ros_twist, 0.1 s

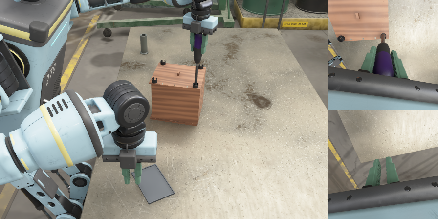R 402 -441 310, 0 0 -100, 100 0 0, 13. L 582 141 344, 0 0 -100, 89 -47 0, 30. Base. Camera 485 -937 881, -2 80 -60, 100 2 0

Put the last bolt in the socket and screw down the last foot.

right_twist: {linear: {x: 0.000, y: 0.000, z: 0.000}, angular: {x: 0.00, y: 0.00, z: 0.00}}
right_gripper: {position: 0.013}
left_twist: {linear: {x: 0.006, y: -0.007, z: -0.005}, angular: {x: 0.00, y: 0.00, z: 0.00}}
left_gripper: {position: 0.000}
cmd_vel: {linear: {x: 0.000, y: 0.000}, angular: {z: 0.00}}
